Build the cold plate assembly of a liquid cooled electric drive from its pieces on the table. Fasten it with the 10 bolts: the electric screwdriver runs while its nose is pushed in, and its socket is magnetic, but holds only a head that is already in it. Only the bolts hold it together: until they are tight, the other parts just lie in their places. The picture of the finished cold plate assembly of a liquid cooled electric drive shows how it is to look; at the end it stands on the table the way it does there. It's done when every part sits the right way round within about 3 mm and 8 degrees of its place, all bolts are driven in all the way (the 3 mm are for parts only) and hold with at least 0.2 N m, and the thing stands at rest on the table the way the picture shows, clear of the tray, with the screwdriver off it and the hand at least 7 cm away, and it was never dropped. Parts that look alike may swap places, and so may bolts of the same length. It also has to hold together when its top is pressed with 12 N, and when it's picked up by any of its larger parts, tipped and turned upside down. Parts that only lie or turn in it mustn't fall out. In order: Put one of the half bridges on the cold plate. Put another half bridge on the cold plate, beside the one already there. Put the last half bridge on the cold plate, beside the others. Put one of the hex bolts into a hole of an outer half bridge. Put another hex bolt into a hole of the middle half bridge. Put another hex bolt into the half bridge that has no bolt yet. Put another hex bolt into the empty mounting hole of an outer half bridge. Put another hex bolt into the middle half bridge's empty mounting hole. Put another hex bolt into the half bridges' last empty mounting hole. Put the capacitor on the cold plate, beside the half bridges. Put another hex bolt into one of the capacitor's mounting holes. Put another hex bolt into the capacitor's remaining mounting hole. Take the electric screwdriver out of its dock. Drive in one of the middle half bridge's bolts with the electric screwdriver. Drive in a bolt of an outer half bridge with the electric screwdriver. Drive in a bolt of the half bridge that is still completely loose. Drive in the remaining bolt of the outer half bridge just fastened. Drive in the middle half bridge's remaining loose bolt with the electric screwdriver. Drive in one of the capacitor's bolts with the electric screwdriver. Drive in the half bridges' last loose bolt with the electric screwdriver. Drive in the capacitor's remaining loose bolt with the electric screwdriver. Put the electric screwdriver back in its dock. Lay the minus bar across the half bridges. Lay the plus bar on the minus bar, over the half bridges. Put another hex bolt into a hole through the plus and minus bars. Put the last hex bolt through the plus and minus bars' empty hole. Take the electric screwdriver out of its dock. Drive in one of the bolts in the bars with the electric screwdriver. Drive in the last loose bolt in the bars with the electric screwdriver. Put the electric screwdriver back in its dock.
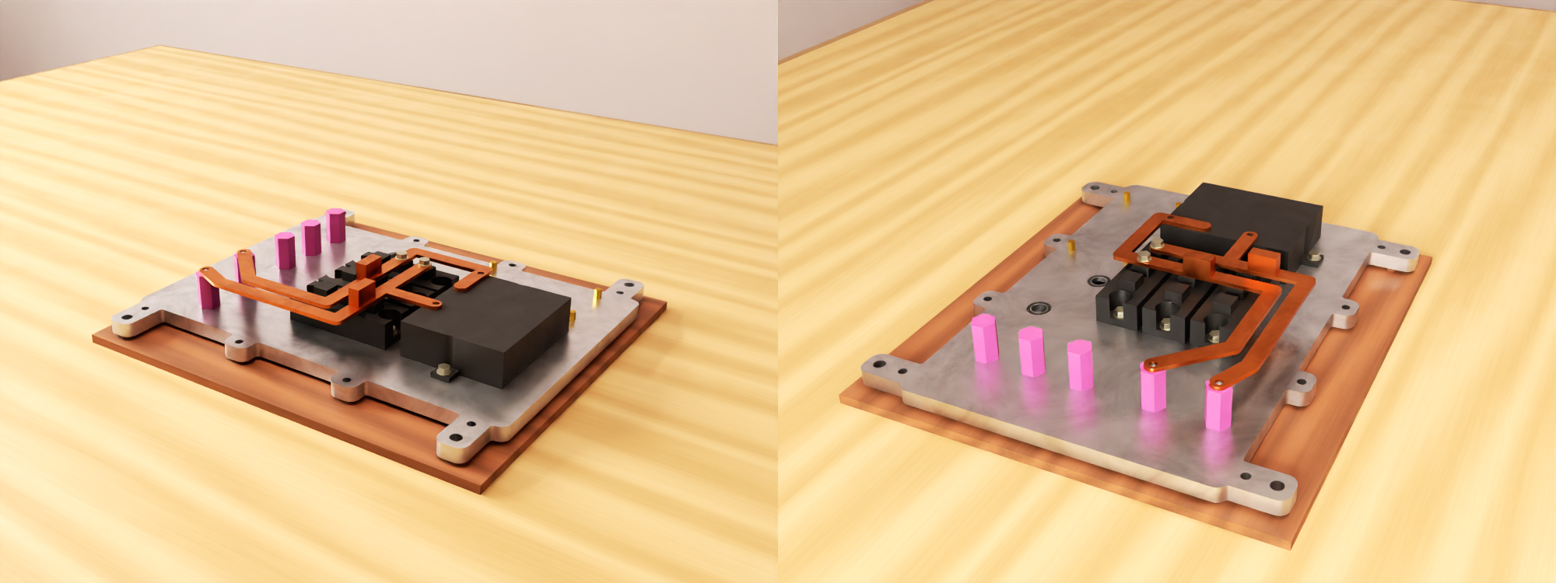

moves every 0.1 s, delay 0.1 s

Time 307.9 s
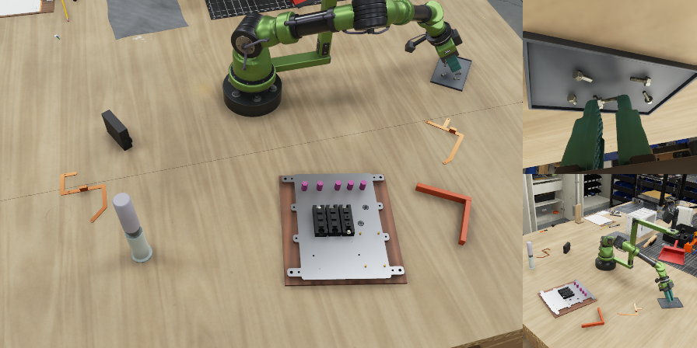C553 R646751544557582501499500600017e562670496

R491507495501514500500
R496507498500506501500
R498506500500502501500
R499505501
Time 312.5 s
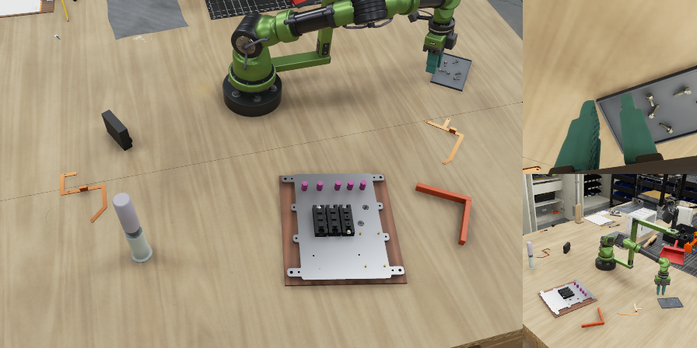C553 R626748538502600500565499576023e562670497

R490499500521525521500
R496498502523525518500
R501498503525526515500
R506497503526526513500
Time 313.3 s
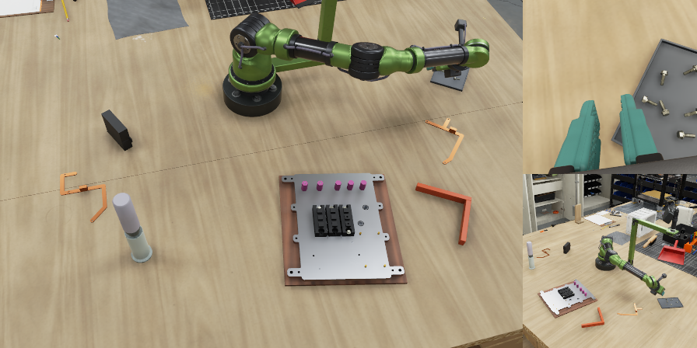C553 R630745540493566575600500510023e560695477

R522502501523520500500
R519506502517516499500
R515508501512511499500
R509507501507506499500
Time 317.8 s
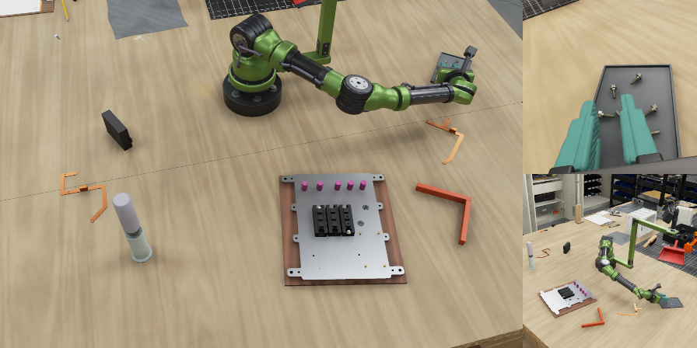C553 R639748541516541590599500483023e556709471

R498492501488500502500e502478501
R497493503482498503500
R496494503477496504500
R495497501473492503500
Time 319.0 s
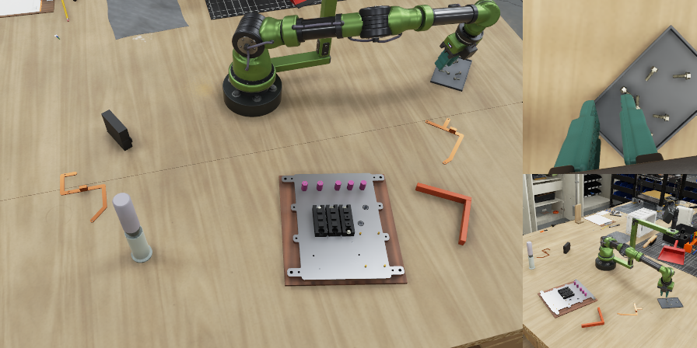C553 R634746540485597519578500562023e569683507

R500501499492462491500
R500500500494461492500e499495501
R500500500496461492500
R500500501498462494500
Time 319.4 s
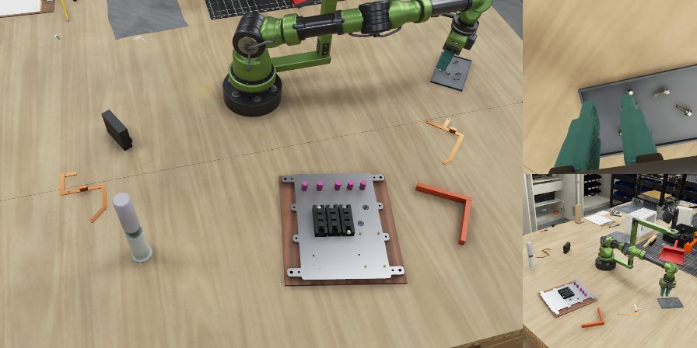C553 R634746540491600503532500595023e568681507

R501500501499461495500
R500500502500460496500
R499500502500461497500
R499500502500461498500e499499494
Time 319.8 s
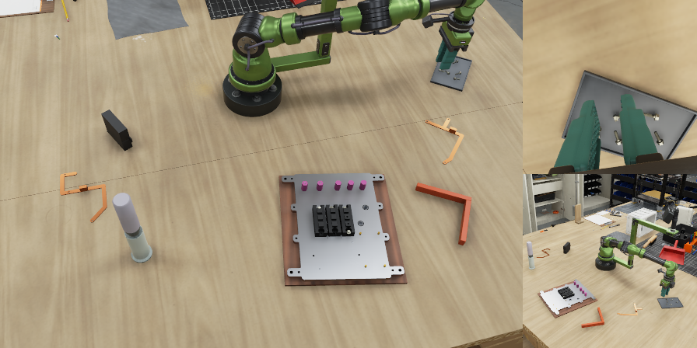C553 R634746541497600499481500598023e568679506

R499500501500460499500
R498500502500460501500
R498500503499460502500
R499501502498461502500
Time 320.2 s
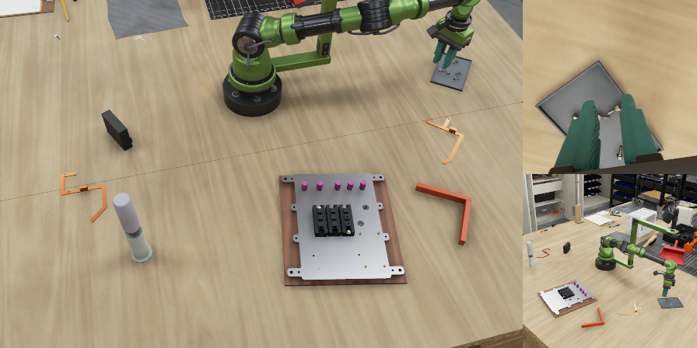C553 R634746541498600498429500571023e567678505

R499500501497461501500e501503504
R499500500495461501500e502504503
R499500500493461502500e501503504
R500500501491461501500e501501504
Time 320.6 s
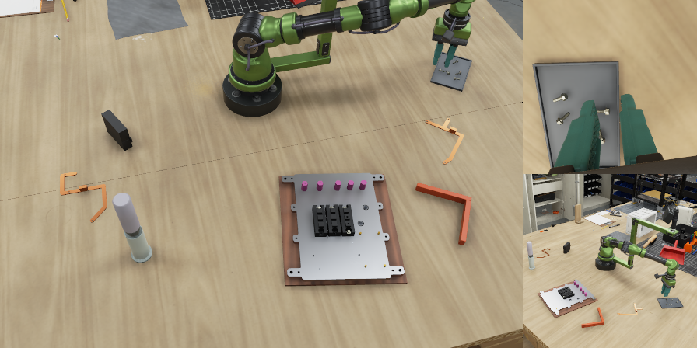C553 R633746542499600491402501520023e568679507

R501500500490461499500
R501500500489462498500e498494498
R502499500488462496500
R502499501488463494500
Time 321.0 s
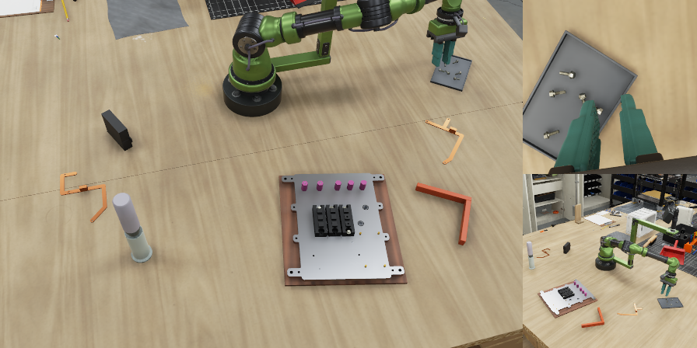C553 R634746542509597477407500463023e568678508

R503499502488464491500
R504499503487466488500e493487487
R504498503487469485500
R504498504487475481500
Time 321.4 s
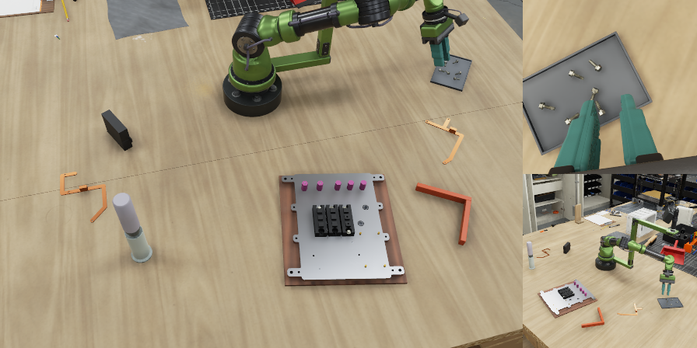C553 R636745543542586471443500418023e564671503

R503499504486481477500
R502501505488487476500e499494507
R501503505490493476500e505507509
R500505504492497480500e509515509
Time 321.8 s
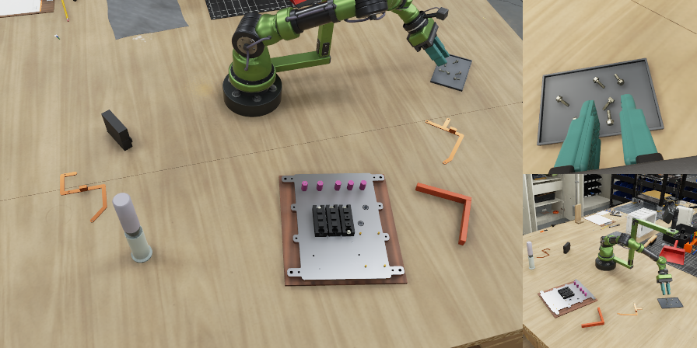C553 R637746545574560469461500408023e563669505

R500507504494499485500e509516510
R500507502496500491500
R500506500
R500504500e502506499
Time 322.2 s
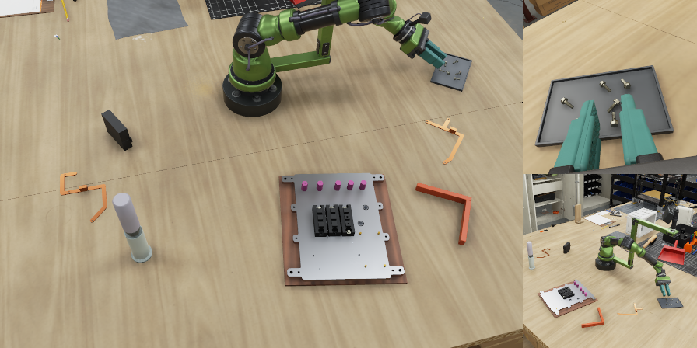C553 R636748545582547467462500407023e566673509

hold
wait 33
R500500500500500500496
R501501499
R502503499500499500490
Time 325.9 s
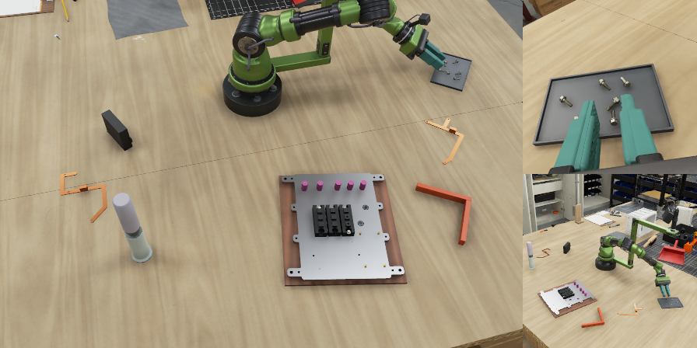C553 R636749546582547466462500407023e566674508

R503505499
R503506499500499500491
R502506500
R501505500
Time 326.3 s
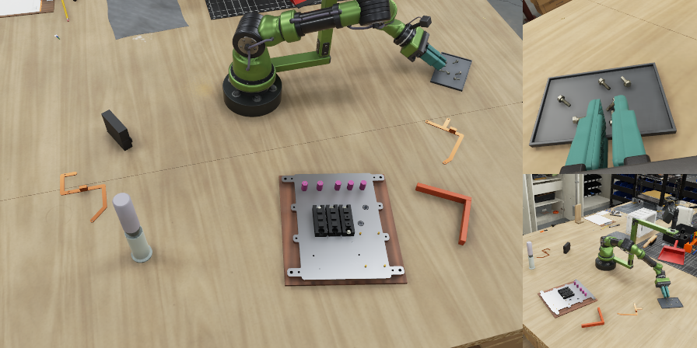C553 R638751545582547468463500407012e567676508

R500504500
R500503500
R500502500
hold
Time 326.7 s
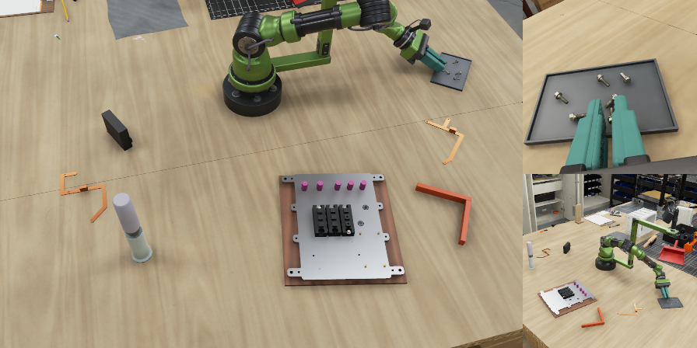C553 R638752545582547468463500407012e567677508

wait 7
R500500500501500500488
hold
hold
hold
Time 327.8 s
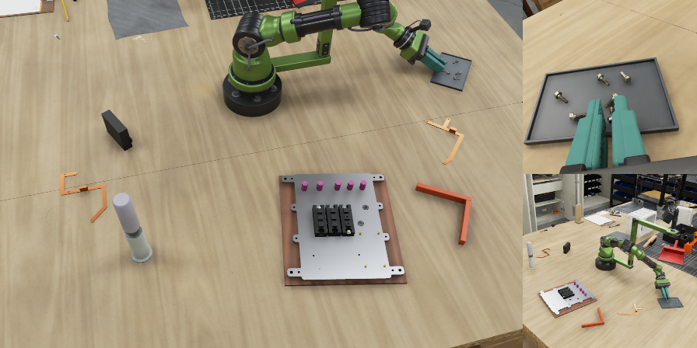C553 R638753545582547468463501407012e567677508

hold
hold
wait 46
R500497500
R499492499
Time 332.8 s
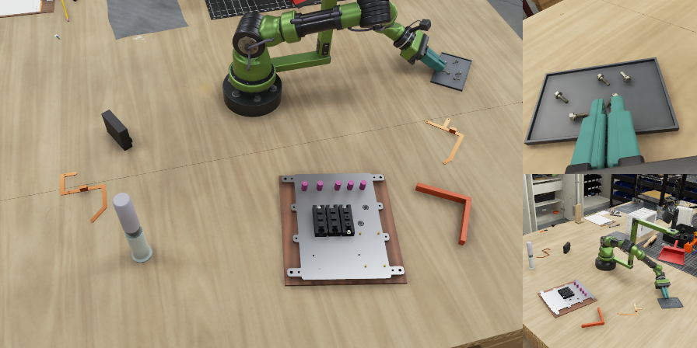C553 R638753545582547468464501407006e567677508

R497486494500500502500
R494483488501500504500
R489481482502499506500e486481473
R484480476504500509500
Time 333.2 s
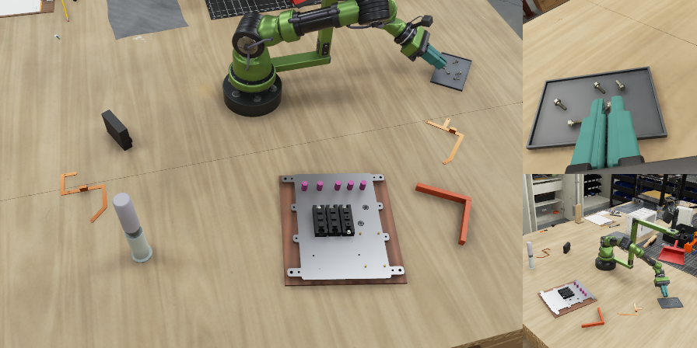C553 R636747542580551469464500407006e563670501

R479482467505500513500
R474484460506500516500e467478453
R473487457507503518500
R474489457508507519500
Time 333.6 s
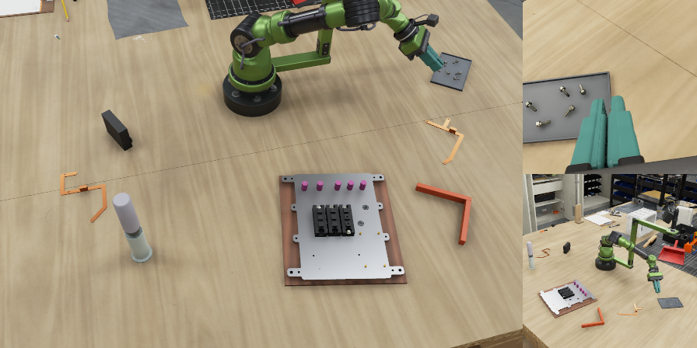C553 R626739527568568473463500407006e549661482

R475490459509513518500e472491473
R475491462509519517500
R476493465510526516500
R477495468511531514500e491499491
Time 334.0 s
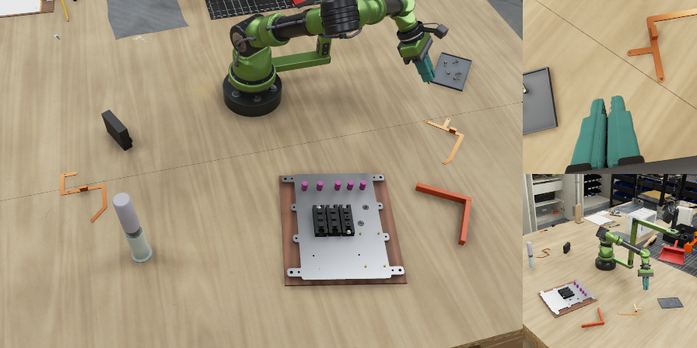C553 R615735510542586472444501417006e539657474

R478495471511535512500
R479495473511536510500
R482494475511537507500e491503489
R484495477511537504500
